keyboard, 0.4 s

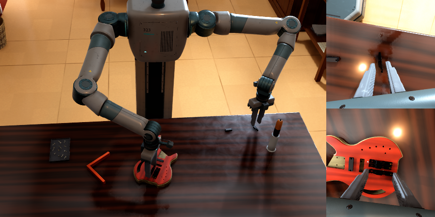R -20 1496 1156, 0 100 -1, -35 -1 -94, 63. L 533 1502 1488, 0 100 -1, 92 0 39, 28. Base. Camera 1547, 2 69 72, 100 -3 0

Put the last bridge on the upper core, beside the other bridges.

R> a1 f2 w1 x10 L> f11 s1 e1
